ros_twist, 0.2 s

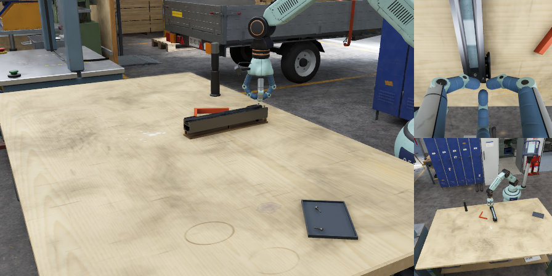R 319 -445 77, 1 -1 -100, -50 -87 0, 14, tips 0 -15 133, 13 7 132, -13 8 133. Base. Camera 1168 827 489, -42 -84 -34, -89 45 -1

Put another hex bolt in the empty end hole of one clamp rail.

twist: {linear: {x: 0.004, y: 0.004, z: 0.017}, angular: {x: 0.00, y: 0.00, z: 0.00}}
gripper: {position: 0.014}
thumb: {thumb_x: 0.000, thumb_y: 0.000, thumb_z: 0.000}
index: {index_x: 0.000, index_y: 0.000, index_z: 0.000}
middle: {middle_x: 0.000, middle_y: 0.000, middle_z: 0.000}
cmd_vel: {linear: {x: 0.000, y: 0.000}, angular: {z: 0.00}}
